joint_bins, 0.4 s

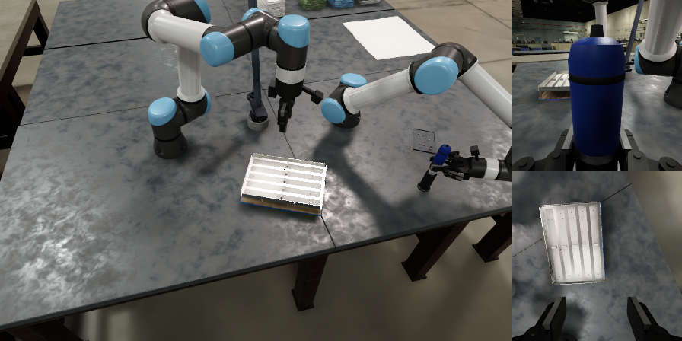R joints 28 9 70 78 90 -32, 480 -41 421, -1 -1 -100, 87 -50 -1, 62. L joints -41 48 69 34 71 2, 542 554 141, -49 -87 -11, -87 49 0, 37. Camera 1227 -321 1076, -65 16 -74, 24 97 0

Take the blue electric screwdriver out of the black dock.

128 128 128 128 128 128 184 129 125 126 123 129 128 1
